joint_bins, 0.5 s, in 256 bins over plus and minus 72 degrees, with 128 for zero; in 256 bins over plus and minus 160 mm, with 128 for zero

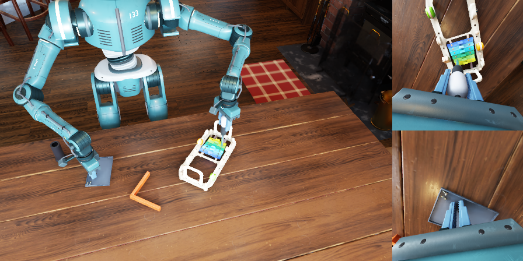R joints 44 35 -63 81 55 -82 102, 477 -214 15, 0 0 -100, -88 -47 0, 8. L joints 69 61 -77 93 80 -85 -40, 475 348 167, 1 -1 -100, -95 -31 0, 34. Torso joints 444. Base. Camera 1309 -23 1074, -66 20 -72, 26 96 2

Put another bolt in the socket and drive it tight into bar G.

128 128 128 128 128 128 128 0 128 128 128 128 128 128 128 0 128 128 128 128
